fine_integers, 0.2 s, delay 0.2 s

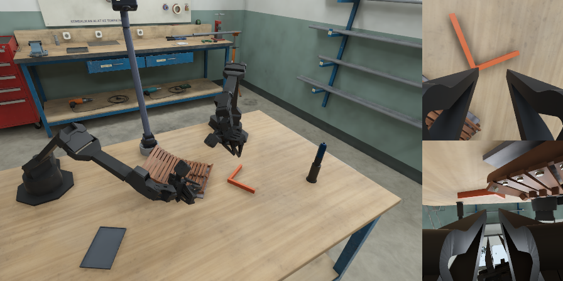R 425 74 75, -15 91 -40, -99 -17 0, 13. L 397 261 154, 23 24 -94, 96 11 26, 31. Camera 1048 -253 751, -72 43 -54, 49 87 4
42458,7385,7536,-16511,13909,10853,1342,39676,26050,15361,20225,23244,5285,3089

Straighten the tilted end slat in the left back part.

42450,7369,7531,-16515,13930,10855,1342,36209,19086,12549,26008,18076,5818,3106
